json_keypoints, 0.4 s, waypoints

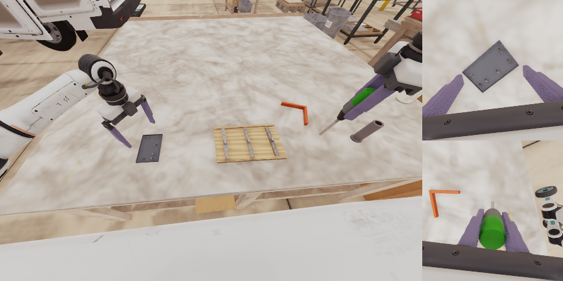R 419 -473 248, 7 0 -100, -86 50 -6, 37. L 524 241 103, 0 0 -100, 83 -56 1, 128. Base. Camera 142 -8 556, 56 -6 -82, -11 -99 0
{"right": {"points": [411.1, -473.4, 367.8, 443.7, -487.4, 249.6, 394.4, -458.6, 246.4]}, "left": {"points": [523.5, 241.8, 223.3, 585.3, 200.2, 103.7, 462.7, 282.4, 102.9]}, "base": [0.0, 0.0, 0.000]}

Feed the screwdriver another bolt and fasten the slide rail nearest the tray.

{"right": {"points": [415.0, -471.8, 369.7, 443.7, -483.3, 251.4, 402.9, -459.6, 248.7]}, "left": {"points": [522.0, 245.9, 223.3, 583.8, 204.5, 103.6, 461.0, 286.5, 102.9]}, "base": [-0.2, 0.0, 0.000]}
